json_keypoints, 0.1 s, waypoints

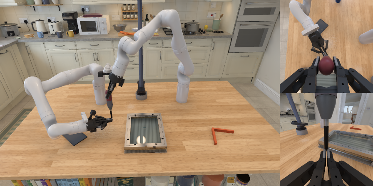R 391 -219 81, -46 87 -15, 88 47 0, 2. L 379 -199 275, -1 -43 -90, -100 2 -1, 34. Camera 1246 -21 798, -86 1 -52, 2 100 -2
{"right": {"points": [446.5, -323.8, 99.7, 381.3, -224.1, 81.4, 400.4, -214.0, 81.4]}, "left": {"points": [380.0, -147.1, 383.2, 352.2, -198.4, 275.0, 406.4, -199.7, 275.2]}}

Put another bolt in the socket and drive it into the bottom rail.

{"right": {"points": [448.0, -324.0, 98.6, 382.7, -224.4, 80.8, 400.3, -214.9, 80.8]}, "left": {"points": [381.2, -147.1, 383.2, 369.5, -198.6, 274.9, 390.0, -199.4, 275.0]}}
